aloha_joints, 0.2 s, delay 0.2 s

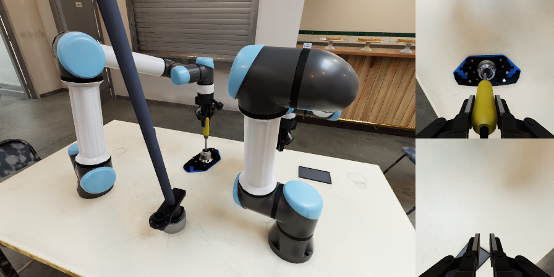R joints -9 -14 129 115 90 44, 431 -340 171, 0 0 -100, 80 60 0, 14. L joints 32 6 100 107 89 102, 429 22 235, 0 -2 -100, -94 34 -1, 29. Camera -506 -309 682, 83 28 -48, 33 -94 1
[0.565, 0.111, 1.747, 1.866, 1.553, 1.785, 0.34, -0.148, -0.238, 2.243, 2.004, 1.572, 0.776, 0.16]

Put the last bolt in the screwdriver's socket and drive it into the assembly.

[0.565, 0.113, 1.759, 1.883, 1.552, 1.784, 0.23, -0.148, -0.238, 2.243, 2.004, 1.572, 0.777, 0.16]
